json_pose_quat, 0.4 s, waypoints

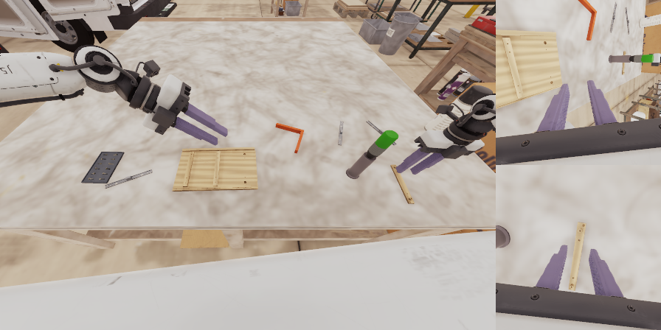R 402 -614 52, 0 1 -100, -21 -98 -1, 40. L 473 40 220, -1 -71 -71, 0 -71 71, 34. Base. Camera 141 -8 550, 56 -6 -82, -11 -99 0
{"right": {"position": [0.402, -0.614, 0.052], "rotation": [0.004, -0.995, 0.104, 0.002], "gripper": 0.040}, "left": {"position": [0.473, 0.040, 0.220], "rotation": [0.384, 0.923, -0.002, -0.002], "gripper": 0.034}, "base": [0.000, 0.000, 0.000]}

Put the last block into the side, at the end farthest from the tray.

{"right": {"position": [0.405, -0.614, 0.014], "rotation": [0.001, -0.995, 0.101, -0.001], "gripper": 0.030}}
